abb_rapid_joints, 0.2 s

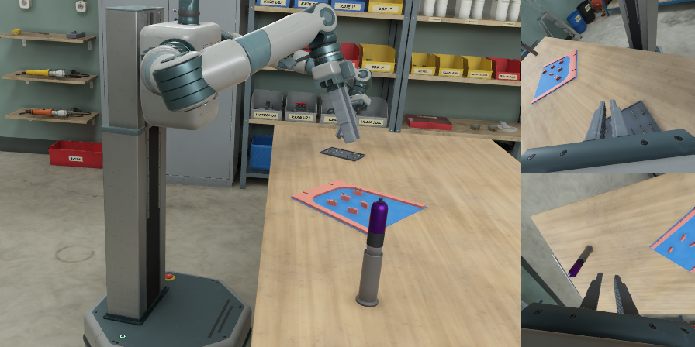R joints 100 67 -77 118 -100 99 -122, 585 -418 312, 40 -14 -90, 19 98 -6, 27. L joints 66 73 -75 83 -52 87 53, 507 439 90, -19 -67 -72, -77 56 -31, 12. Torso joints 636. Base. Camera 641 -1649 632, -19 93 -33, 97 22 6
T_ROB_R: MoveAbsJ [100.4,66.7,-76.6,117.6,-99.5,99.0,-121.9], vmax, fine, tool0;
T_ROB_R: g_MoveTo 27.3;
T_ROB_L: MoveAbsJ [65.7,72.5,-74.9,83.1,-52.3,87.4,52.8], vmax, fine, tool0;
T_ROB_L: g_MoveTo 12.1;
Set_torso [636.4];
Set_base [0.0,0.0,0.0];

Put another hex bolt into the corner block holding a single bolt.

T_ROB_L: MoveAbsJ [66.7,72.1,-76.9,72.9,-52.0,94.7,62.5], vmax, fine, tool0;
Set_base [0.0,-0.2,0.0];
